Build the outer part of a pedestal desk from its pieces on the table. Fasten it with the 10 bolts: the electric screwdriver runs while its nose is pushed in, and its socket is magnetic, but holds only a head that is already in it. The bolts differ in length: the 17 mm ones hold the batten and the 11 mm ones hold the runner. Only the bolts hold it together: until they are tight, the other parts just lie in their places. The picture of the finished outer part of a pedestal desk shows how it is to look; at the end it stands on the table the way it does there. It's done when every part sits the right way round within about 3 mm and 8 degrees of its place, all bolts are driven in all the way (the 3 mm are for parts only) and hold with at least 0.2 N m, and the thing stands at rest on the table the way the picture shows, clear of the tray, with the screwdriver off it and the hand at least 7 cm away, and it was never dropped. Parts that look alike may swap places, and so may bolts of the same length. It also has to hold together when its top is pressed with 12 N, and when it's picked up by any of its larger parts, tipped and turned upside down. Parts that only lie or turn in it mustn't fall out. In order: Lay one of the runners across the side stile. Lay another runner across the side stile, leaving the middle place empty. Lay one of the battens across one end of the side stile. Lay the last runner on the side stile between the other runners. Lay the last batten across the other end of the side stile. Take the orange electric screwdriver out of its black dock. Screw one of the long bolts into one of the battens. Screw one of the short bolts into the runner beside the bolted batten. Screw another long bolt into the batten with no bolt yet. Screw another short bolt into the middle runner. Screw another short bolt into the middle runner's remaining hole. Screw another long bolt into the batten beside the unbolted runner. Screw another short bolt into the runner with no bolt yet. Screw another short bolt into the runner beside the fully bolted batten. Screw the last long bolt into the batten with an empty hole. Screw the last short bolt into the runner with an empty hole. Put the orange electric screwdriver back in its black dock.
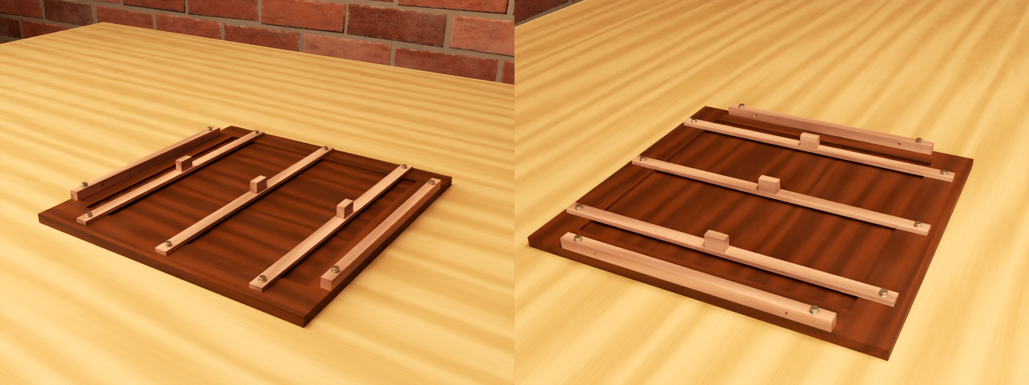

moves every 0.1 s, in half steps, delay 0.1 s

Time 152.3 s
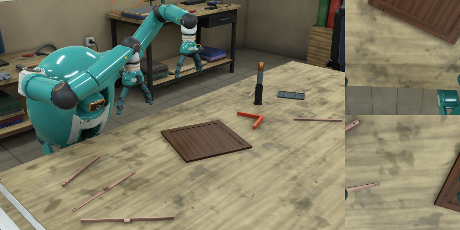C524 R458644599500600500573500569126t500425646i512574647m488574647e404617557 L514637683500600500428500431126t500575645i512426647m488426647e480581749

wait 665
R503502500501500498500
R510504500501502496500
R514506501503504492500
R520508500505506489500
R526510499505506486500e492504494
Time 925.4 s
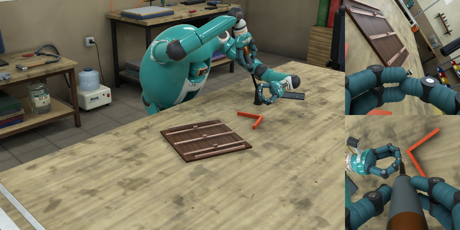C524 R586627686532594508419532452021t500481644i512518646m488520646e501607665 L601672690415514449458423547000t500505629i512496630m488496630e625674790

R506516505
hold
R500502500
hold
Rt500514495
hold
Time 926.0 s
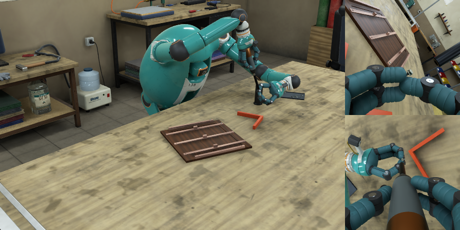C524 R588630687532594508419532451021t500481644i512518646m488520646e504607665 L600673690415514449458422547000t500505629i512496630m488496630e625674790

R497498500
Rm500486495
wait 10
Rm500485495
hold
hold
hold
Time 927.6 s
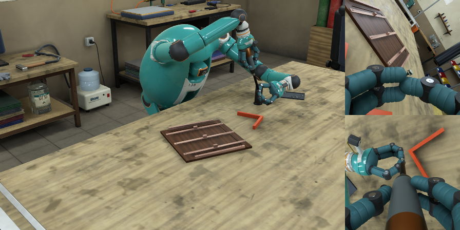C524 R588630687532594508419532451021t500481645i512517646m488519646e504608665 L600673690415514449458422547000t500505629i512496630m488496630e625674790

hold
hold
hold
hold
hold
hold
hold
hold
R500498500
hold
hold
hold
hold
hold
hold
Rm500485494
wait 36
R502500501499496502500
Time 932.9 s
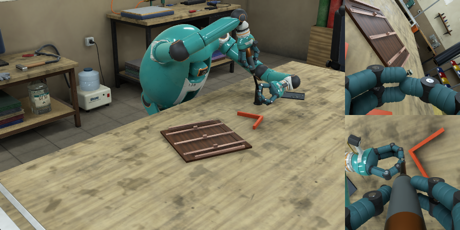C524 R588630687532594508419532451021t500481645i512517646m488519646e504607665 L600673690415514449458422547000t500505629i512496630m488496630e625674790

R506500502498492503500
R513500502497486508500
R522500501493476513500
R530502502493468517500
R536502504490462520500e566478538
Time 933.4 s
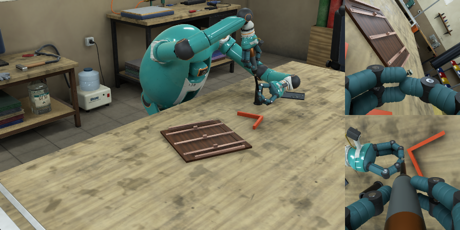C524 R591630687524597509425524438021t500481645i512517646m488519646e510607668 L600673690415515449458422547000t500505629i512496630m488496630e625674790

R534502505490464520500e560468543 Le502492501
R526500504491468516500e547466541 L500500500
R519506501493476513500
R514496501495486506500e521480522
R506500499498494503500
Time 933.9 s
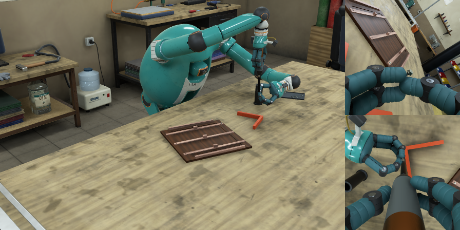C524 R598632688506600507443509418021t500480645i512517646m488519646e525601678 L601673690415514449458422547000t500505629i512496630m488496630e626674790

hold
hold
hold
hold
hold
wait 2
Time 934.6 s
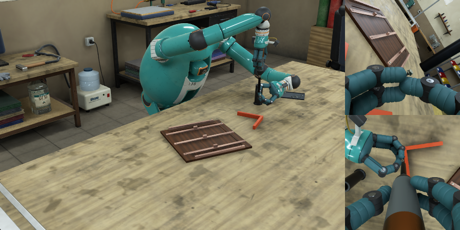C524 R599632688505600506445508417021t500480645i512517646m488519646e526599679 L600673690415514449458422547000t500505629i512496630m488496630e625673790

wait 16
L497498500
L492496501
L489494502
L493492503
L499492502
L502492501
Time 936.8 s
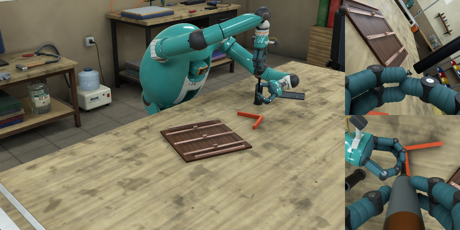C524 R599632688505600506445508417021t500480645i512517646m488519646e526599679 L599671690415515449458422547000t500505629i512496630m488496630e625673791

L500492500
L500494500
hold
L504498501
hold
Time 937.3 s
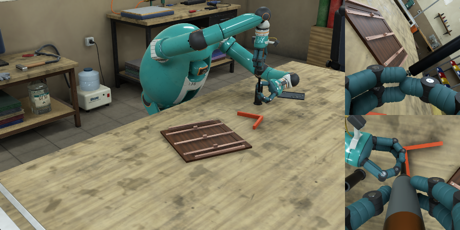C524 R599632688505600506445508417021t500480645i512517646m488519646e526599679 L599670690415515449458422547000t500505629i512495630m488496630e626672791

L499498502
L496498502
L496500499
L497500498
L499500494
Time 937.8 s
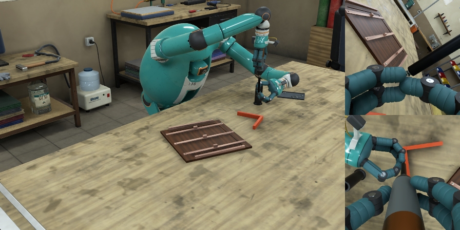C524 R599632688505600506445508417021t500480645i512517646m488519646e526599679 L599670690415514449458422547000t500505629i512495630m488496630e626672791

hold
L503498500
hold
L499496502
hold
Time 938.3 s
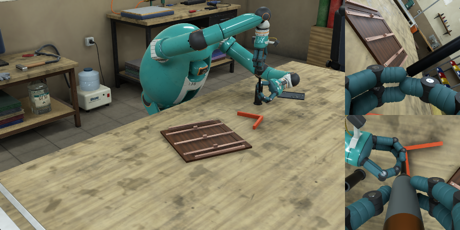C524 R599632688505600506445508417021t500480645i512517646m488519646e526599679 L599669690415514449458422547000t500505629i512495630m488496630e626672790

Li500501500
L500500500
L500504500
L500510500
L500514500
L499516502m500501500
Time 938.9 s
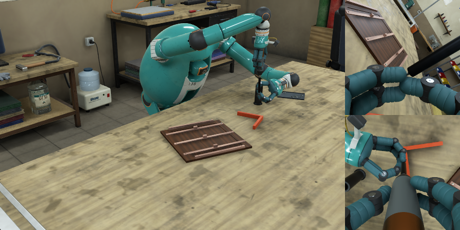C524 R599632688505600506445508417021t500480645i512517646m488519646e526599679 L599670690415514449458422547000t500506629i512496630m488496630e625672790

L500518503
L502516501
Ri500490497 L504512498
L505508496
hold
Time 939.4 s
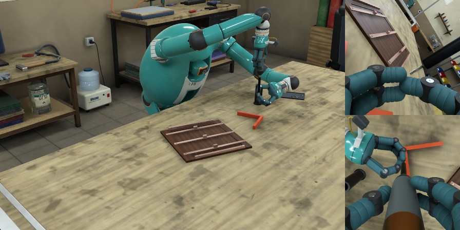C524 R599632688505600506445508417021t500480645i512517646m488519646e526599679 L599674690415514449458422547000t500505629i512496630m488496630e625674790

hold
hold
hold
hold
hold
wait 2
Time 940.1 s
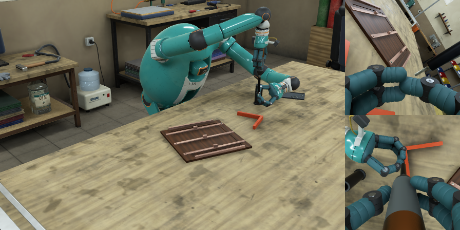C524 R599632688505600506445508417021t500480645i512517646m488519646e526599679 L600675690415514449458422547000t500505629i512496630m488496630e624673790

hold
hold
hold
hold
hold
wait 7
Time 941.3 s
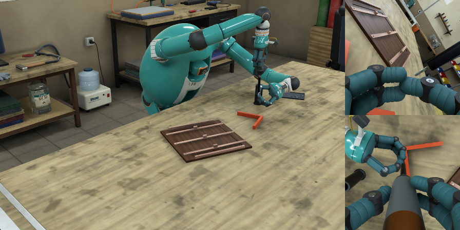C524 R599632688505600506445508417021t500480645i512517646m488519646e526599679 L600675690415514449458422547000t500505629i512496630m488496630e624673790

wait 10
Ri500490496
hold
hold
hold
hold
hold
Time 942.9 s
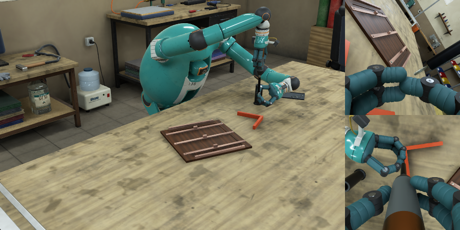C524 R599632688505600506445508417021t500480645i512517646m488519646e526599679 L600675690415514449458422547000t500505629i512496630m488496630e624673790

hold
hold
hold
hold
hold
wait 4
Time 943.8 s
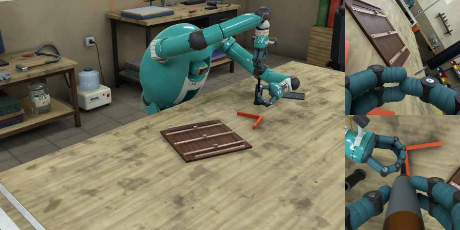C524 R599632688505600506445508417021t500480645i512517646m488519646e526599679 L600675690415514449458422547000t500505629i512496630m488496630e624673790

hold
hold
hold
hold
hold
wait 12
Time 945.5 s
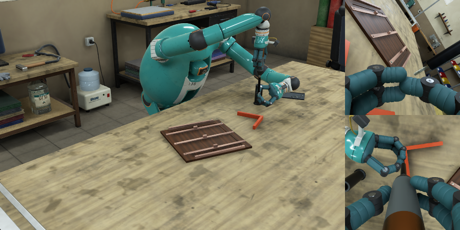C524 R599632688505600506445508417021t500480645i512517646m488519646e526599679 L600675690415514449458422547000t500505629i512496630m488496630e624673790

hold
hold
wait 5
L502500501
L506502505
L515502506
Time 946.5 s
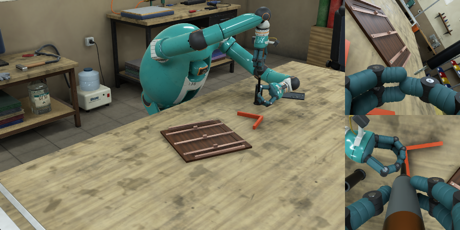C524 R599632688505600506445508417021t500480645i512517646m488519646e526599679 L600675690415514449458422547000t500505629i512496630m488496630e624673790

L528502503
L539500491
L547502472
R500498500 L548502458
L540502455e486442423
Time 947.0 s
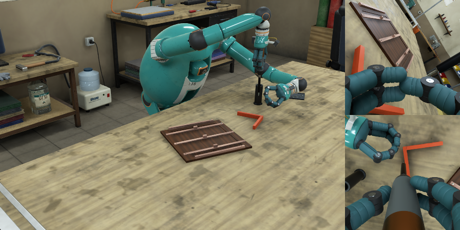C524 R599632688505600506445508417021t500480645i512517646m488519646e526599679 L610675687415514449458422547000t500505629i512496630m488496630e625669785

L531500463
L524500478
L514498488
hold
hold
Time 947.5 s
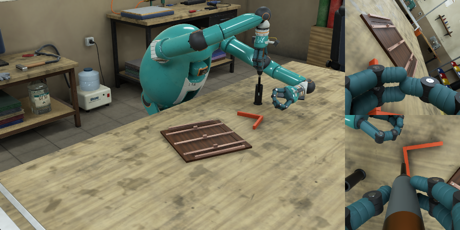C524 R599632688505600506445508417021t500480645i512517646m488519646e526599679 L616675679415514449458422548000t500505629i512496630m488496630e620653767

hold
hold
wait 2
B501497500
B502493500
B503487500
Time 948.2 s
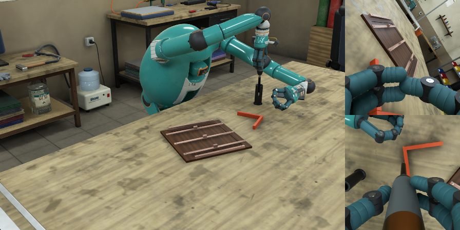C524 R599632688505600506445508417021t500480645i512517646m488519646e526600679 L616675679415514449458423547000t500505629i512496630m488496630e619653766

B503482500
B504477500
L498498499 B506473500
B507470500
B507468500
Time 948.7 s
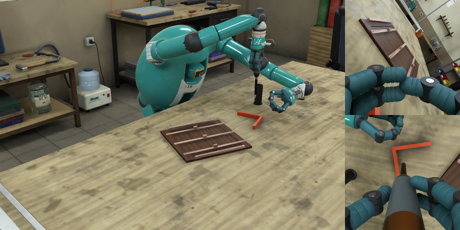C524 R592632679505600506445508417021t500480645i512517646m488519646e520600670 L610675670415514449458423547000t500505629i512496630m488496630e613653757

B507466500
B507465500
B507464500
B508464500
B508465500
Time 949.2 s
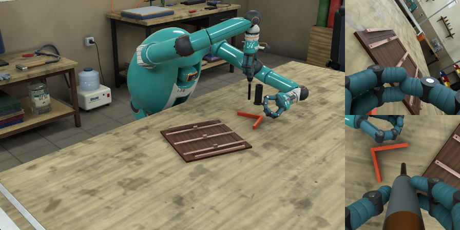C524 R581632663505600506445508417021t500480645i512517646m488519646e509600654 L599675654415514449458422547000t500505629i512496630m488496630e602652741

B507467500
B506470500
B505474500
B505478499
B504482499
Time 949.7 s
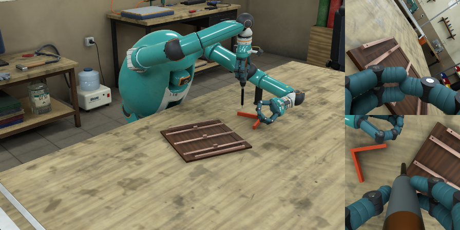C524 R571632648505600506445508417021t500480645i512517646m488519646e499600639 L589675639415514449458422547000t500505629i512496630m488496630e592652727

B503487500
B501492501
hold
Ri500491497
hold
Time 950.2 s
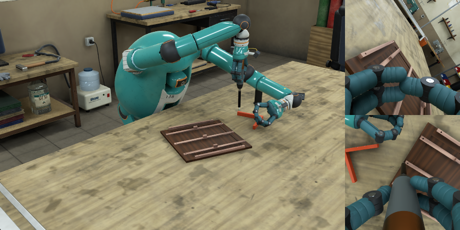C524 R568632642505600506445508417021t500480645i512517646m488519646e495600634 L585675634415514449458422547000t500505629i512496630m488496630e589652721

hold
hold
hold
hold
hold
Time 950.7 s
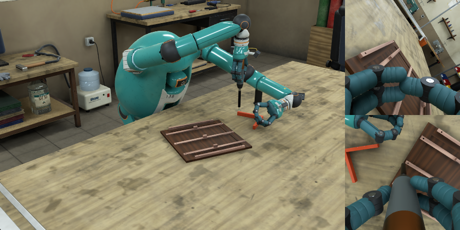C524 R568632643505600506445508417021t500480645i512517646m488519646e495600634 L586675634415514449458422547000t500505629i512496630m488496630e589652721

hold
hold
hold
hold
hold
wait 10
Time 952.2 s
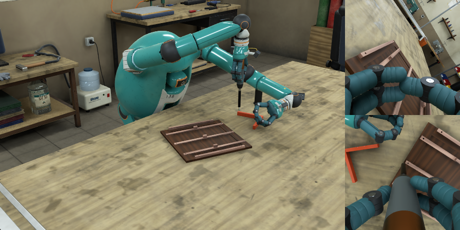C524 R568632643505600506445508417021t500480645i512517646m488519646e495600634 L586675634415514449458422547000t500505629i512496630m488496630e589652721

hold
hold
hold
hold
hold
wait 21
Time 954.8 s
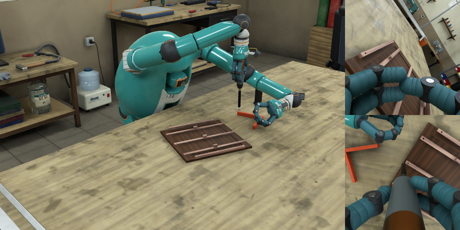C524 R568632643505600506445508417021t500480645i512517646m488519646e495600634 L586675634415514449458422547000t500505629i512496630m488496630e589652721

hold
hold
hold
hold
hold
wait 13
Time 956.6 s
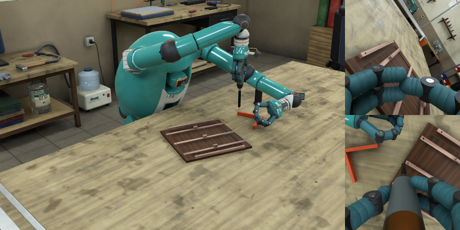C524 R568632643505600506445508417021t500480645i512517646m488519646e495600634 L586675634415514449458422547000t500505629i512496630m488496630e589652721

hold
hold
hold
hold
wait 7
L502500504501500498500
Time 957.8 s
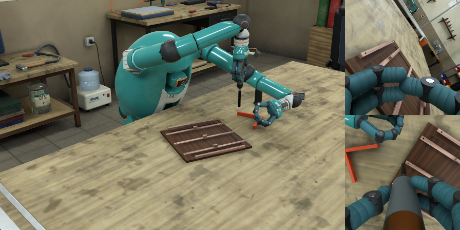C524 R568632643505600506445508417021t500480645i512517646m488519646e495600634 L586675634415514449458422547000t500505629i512496630m488496630e589652721

R498496499 L505500514504500498500
R498494499e496488502 L513498529510500497500
R500490500 L520496547516498495500
R500488497e496484505 L529494563521498491500
R497492493 L534496579525498489500
